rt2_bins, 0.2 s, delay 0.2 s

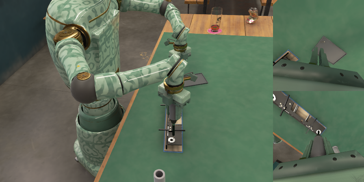R 505 -327 180, 0 0 -100, 86 -50 0, 33. L 464 117 78, 0 -6 -100, 67 74 -4, 7. Base. Camera 616 -1026 856, -26 74 -62, 96 27 -9

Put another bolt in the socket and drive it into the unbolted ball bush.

0 128 128 128 128 128 128 253 128 130 125 130 127 57 234 128 128 128
